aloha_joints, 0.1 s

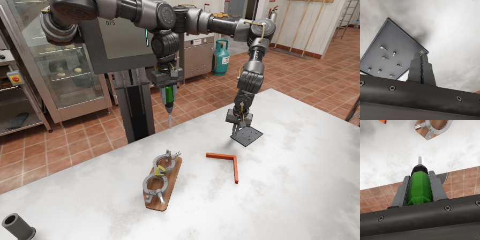R joints 112 -13 -104 101 -68 17 15, 392 79 264, 1 0 -100, 17 -98 1, 33. L joints 85 47 -121 96 -62 -3 -85, 451 392 37, -11 3 -99, -68 -73 5, 2. Torso joints 766. Base. Camera 1018 -119 642, -75 29 -59, 38 93 -2
[1.485, 0.821, -2.105, 1.678, -1.080, -0.058, -1.481, 0.02, 1.960, -0.223, -1.808, 1.771, -1.186, 0.299, 0.262, 0.30, 0.766, 0.000, 0.000, 0.000]

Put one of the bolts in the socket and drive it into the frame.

[1.456, 0.913, -2.041, 1.813, -0.942, -0.063, -1.557, 0.00, 1.962, -0.224, -1.806, 1.772, -1.187, 0.300, 0.264, 0.01, 0.766, 0.000, 0.000, 0.000]
